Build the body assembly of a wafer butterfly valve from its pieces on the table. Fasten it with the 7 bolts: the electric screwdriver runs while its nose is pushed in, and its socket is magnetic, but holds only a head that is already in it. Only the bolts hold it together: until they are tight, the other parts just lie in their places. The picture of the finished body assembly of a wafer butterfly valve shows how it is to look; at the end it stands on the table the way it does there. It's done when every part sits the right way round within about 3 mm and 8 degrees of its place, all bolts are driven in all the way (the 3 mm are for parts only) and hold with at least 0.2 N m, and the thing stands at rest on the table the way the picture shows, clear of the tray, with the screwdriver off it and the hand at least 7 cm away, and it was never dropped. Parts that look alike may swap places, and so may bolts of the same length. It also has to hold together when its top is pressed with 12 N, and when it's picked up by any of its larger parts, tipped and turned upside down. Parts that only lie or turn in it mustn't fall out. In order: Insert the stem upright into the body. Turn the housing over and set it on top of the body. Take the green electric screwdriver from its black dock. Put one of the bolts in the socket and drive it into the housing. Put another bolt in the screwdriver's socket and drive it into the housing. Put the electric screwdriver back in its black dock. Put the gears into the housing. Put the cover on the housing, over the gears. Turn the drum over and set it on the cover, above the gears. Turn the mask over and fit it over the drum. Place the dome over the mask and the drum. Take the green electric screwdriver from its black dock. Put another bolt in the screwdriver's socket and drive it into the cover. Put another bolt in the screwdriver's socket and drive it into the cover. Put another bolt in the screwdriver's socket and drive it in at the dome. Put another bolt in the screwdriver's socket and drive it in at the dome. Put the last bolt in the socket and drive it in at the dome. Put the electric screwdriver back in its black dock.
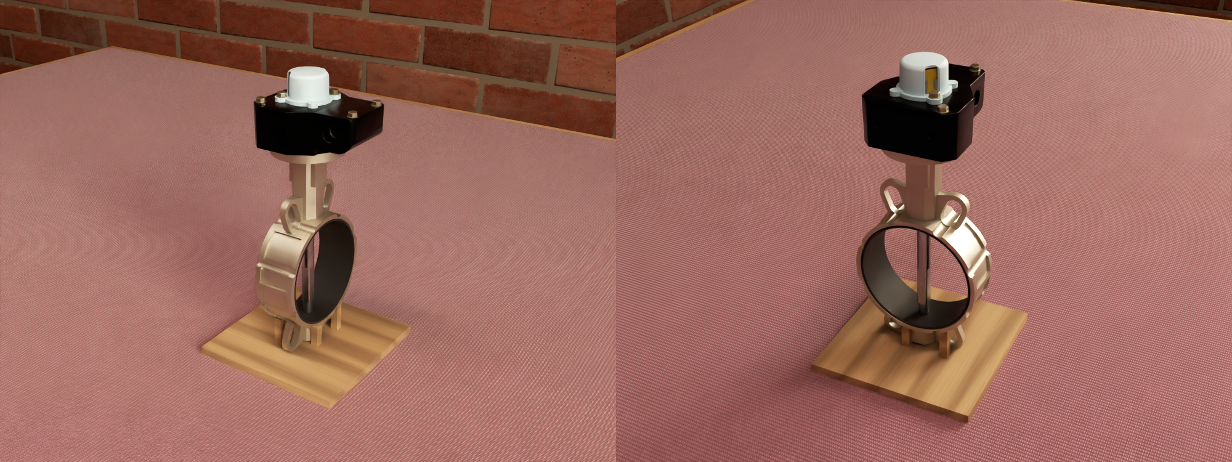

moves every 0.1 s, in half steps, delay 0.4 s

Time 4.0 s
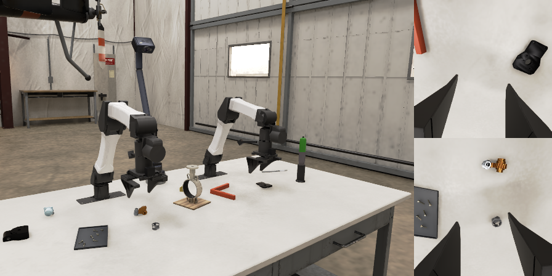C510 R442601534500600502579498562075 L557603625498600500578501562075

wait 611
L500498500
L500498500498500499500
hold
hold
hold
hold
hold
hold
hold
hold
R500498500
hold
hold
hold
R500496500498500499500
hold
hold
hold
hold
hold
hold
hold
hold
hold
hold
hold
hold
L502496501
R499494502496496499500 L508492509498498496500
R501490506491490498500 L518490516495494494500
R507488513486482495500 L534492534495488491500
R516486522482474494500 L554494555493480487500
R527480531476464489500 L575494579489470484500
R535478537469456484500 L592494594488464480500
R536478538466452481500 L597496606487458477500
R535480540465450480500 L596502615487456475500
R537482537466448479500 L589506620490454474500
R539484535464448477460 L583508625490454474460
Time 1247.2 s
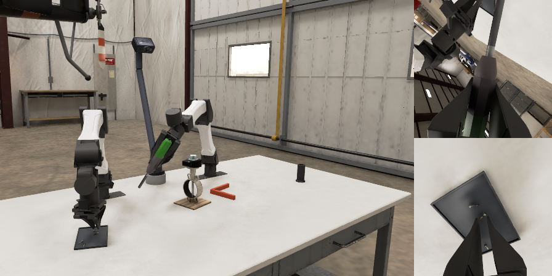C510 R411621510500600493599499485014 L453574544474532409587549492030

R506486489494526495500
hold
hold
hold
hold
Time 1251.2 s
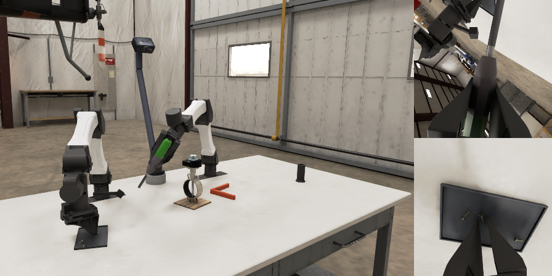C510 R409626508499600498561500421014 L453574544474532409587549492030

hold
hold
hold
hold
hold
hold
hold
hold
hold
R496512495
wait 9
R496512495502504501486
hold
hold
hold
hold
hold
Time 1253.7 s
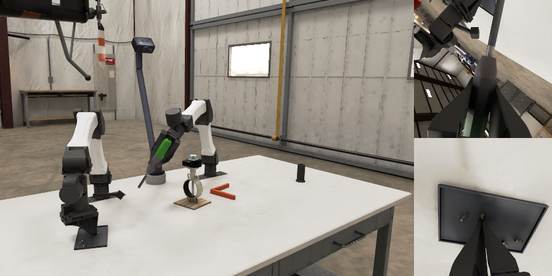C510 R409626507499600499560500420002 L453574544474532409587549492030

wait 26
R495510496
R496494495500504500500
R498474493494504501500
R502456494494504498500
R507438498495504494500
R512430514501506488500
R519428535508508483500
R529440558518512474500
R535458578526514467500
R544476593533518460500
R549490606540520455500
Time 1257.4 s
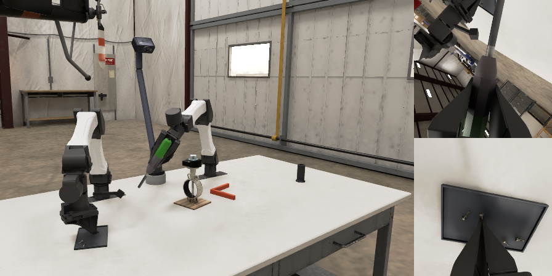C510 R410624508499600500560500420001 L453574544474532409587549492030

R554492610543524455500
R554484603541526454500
R556474594540528452500
R555466586537530453500
R555460579537532453500
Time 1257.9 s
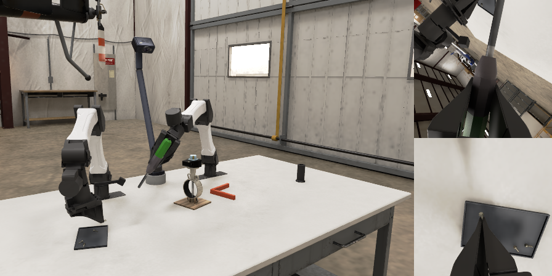C510 R414620518513598512556502417001 L453574544474532409587549492030

R555458576537534453500
R553454569537536455500
R549452564537538455500
R545450556539538457500
R544446552538540458500
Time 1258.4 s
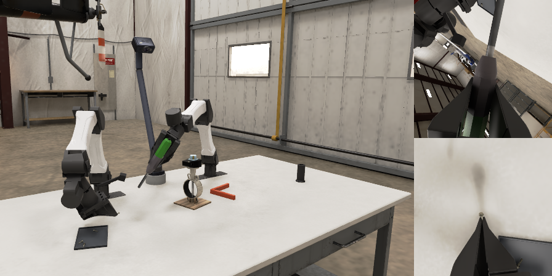C510 R421620536537588531547512412001 L453574544474532409587549492030

R543440546538538461500
R542434540537536465500
R541428522531530471500
R538426504526526477500
R532434495521520483500
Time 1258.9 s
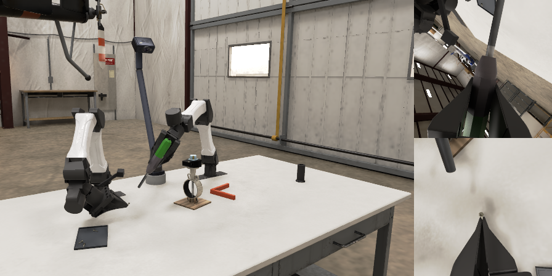C510 R428616548560569541535523409001 L453574544474532409587549492030

R526446492
hold
hold
hold
hold
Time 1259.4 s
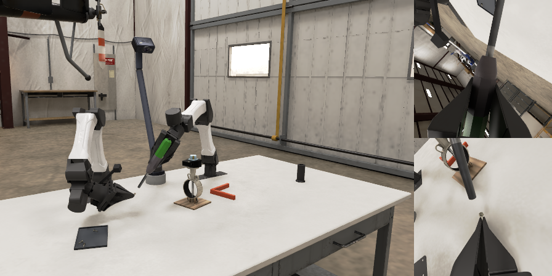C510 R433608553574553541526533409001 L453574544474532409587549492030

hold
R508480493
hold
hold
hold
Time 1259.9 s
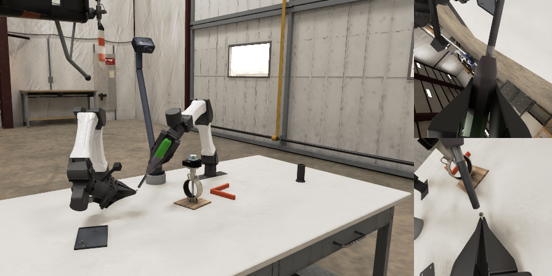C510 R435606553577549541524538411001 L453574544474532409587549492030

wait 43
L492414478
R505482494494502498500 L495408484
R505482494491498498500 L499402489471500511500
R506482495490498497500 L500400490
R506480495490498497500
R508480496490498497500
R508478496488498496500
hold
R508480493490498497500 L496402492
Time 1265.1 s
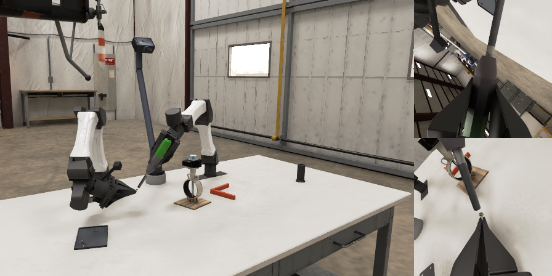C510 R435605553577550541524537410001 L453574544474532409587549492030

R508482493490498497500 L493410492474502510500
R508482493 L491416493477502510500
R508482493 L489418494
hold
L492418494
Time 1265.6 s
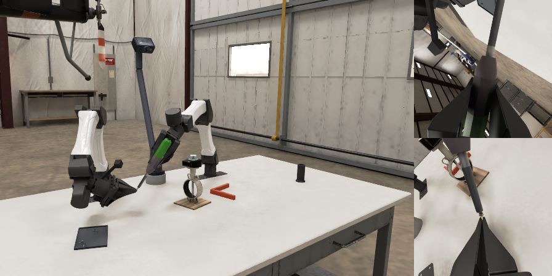C510 R436604553576550541525535410001 L453574544474532409587549492030

hold
R505484491492500497500
hold
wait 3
R505486494
hold
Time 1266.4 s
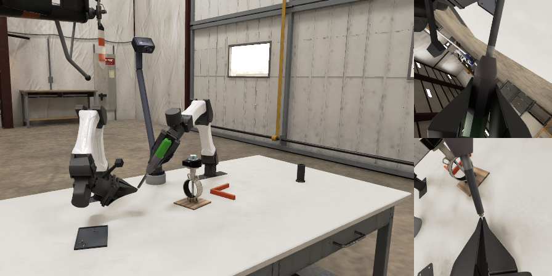C510 R436603553576551540526533409001 L453574544473532409587550492030

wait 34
R504488498
R503492502497500498500 L492420491
R502494507498500499500
R504492508
R504492508500500497500
R505492509
hold
hold
R505490506
hold
hold
hold
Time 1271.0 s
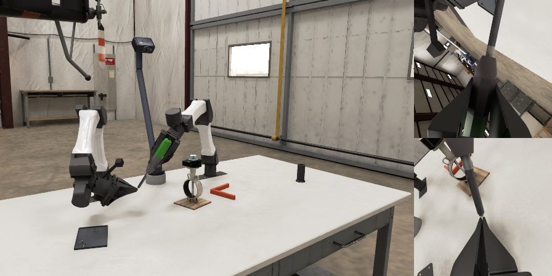C510 R436603554576551541526533409001 L453574544473532409587550492030

hold
hold
hold
hold
hold
hold
hold
hold
hold
hold
hold
hold
hold
hold
hold
hold
hold
hold
hold
hold
hold
hold
hold
hold
hold
hold
hold
hold
hold
hold
hold
hold
hold
hold
hold
hold
hold
hold
hold
R503492502 L491422493
R499496494500502497500 L491430495481502508500
R497500488498504499500 L490434497482504506500
R498498486
R499498484
hold
R499496484500504497500 L490434497
hold
hold
R501496486
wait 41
R505486486501504493500 L483454502488506506500
R511468489501508486500 L474484510498510506500
R519452485503512480500 L462522526510514503500
R524436478504516472500 L453564544523520500500
R526426472506520466500 L445596561534524499500
R527418468505524461500 L439624572544528496500
R529414466506524459500 L438634576548528494500
R527416465505524461500 L441630576
R526424467505522464500 L446614567541526494500
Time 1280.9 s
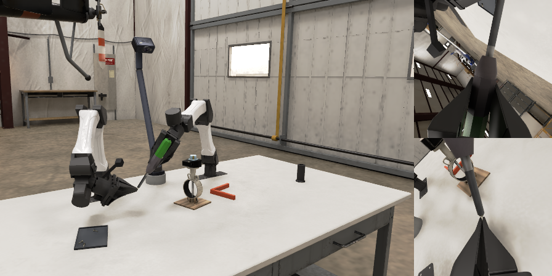C510 R436603554576550541526534410001 L452574544472533410586550492030

R523434470505520468500 L451586556531522496500
R522444472502518474500 L460558542522518497500
R520452475502516478500 L468532531513516500500
R515466481501512486500 L476496517502510501500
R508482486499508492500 L486452502489506504500
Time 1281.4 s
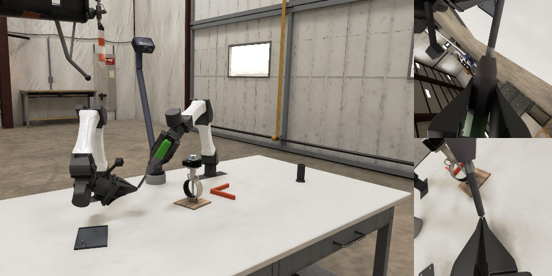C510 R437602554577549541526534410001 L451575545472534410586550492030

R506488489499506494500 L490434497484504505500
L488434496482504506500
L487434497
hold
hold
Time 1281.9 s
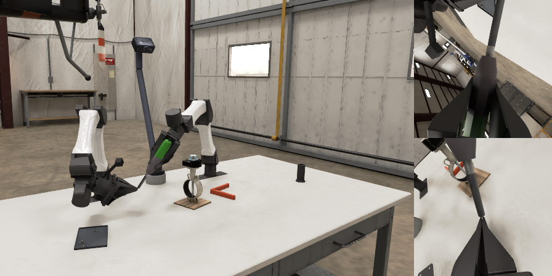C510 R436603554577550541526533409000 L452575544473533410586550492030

hold
hold
hold
hold
hold
hold
hold
R506488492499504494500
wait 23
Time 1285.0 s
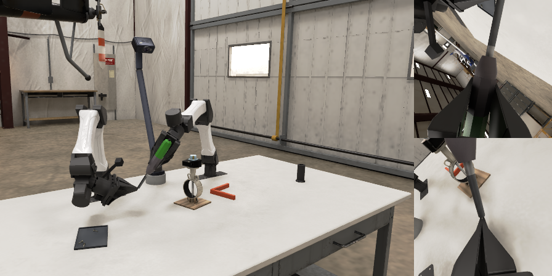C510 R437603554577550540526534409000 L452575544473533410586550492030

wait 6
R501500496501504498500 L489424494479504507500
R494516501504502505500 L496408492475500509500
R492524504505502506500 L499402489473500509500
R492526507504500508500
R492528507
L496400489471500511500
R493524502
hold
hold
hold
hold
hold
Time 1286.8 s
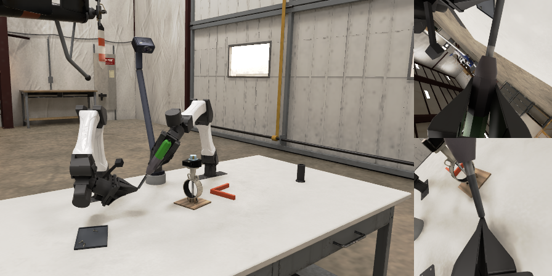C510 R436603554577550541525535410000 L453575544473534410586550493030

hold
hold
hold
hold
hold
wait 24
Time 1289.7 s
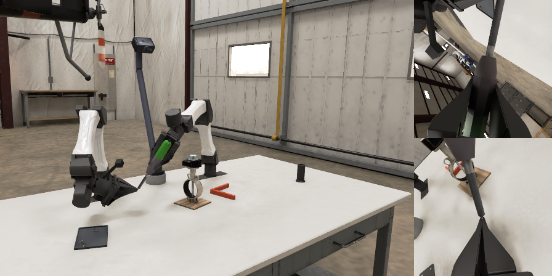C510 R436604554576550541525535410000 L453575544473534410586550493030

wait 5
R495516504500500503500 L494398488
R496514505500498500500 L495400491471500511500
R495516506
R494518508
R494520508501500498500
L496400489
L496400489471500511500
hold
hold
L495396486
hold
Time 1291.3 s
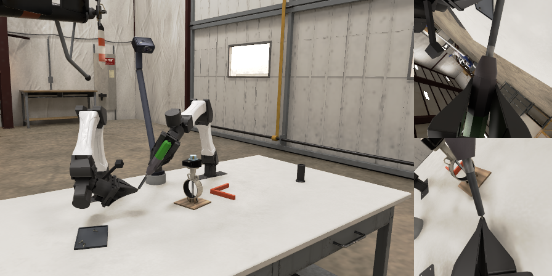C510 R436604555577549541525535410000 L453576545473535410586550493030

hold
hold
hold
hold
L495396486
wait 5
